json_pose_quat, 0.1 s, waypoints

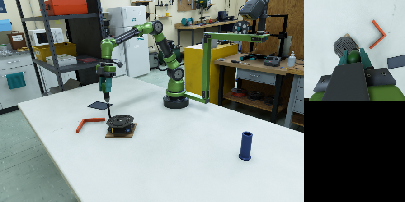R 483 -26 230, 25 8 -97, 28 -96 0, 36. Camera 946 965 590, -56 -73 -38, -77 63 -6
{"arm": {"position": [0.483, -0.026, 0.230], "rotation": [0.021, -0.981, -0.142, -0.131], "gripper": 0.036}}

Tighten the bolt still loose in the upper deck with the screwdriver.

{"arm": {"position": [0.483, -0.026, 0.226], "gripper": 0.001}}
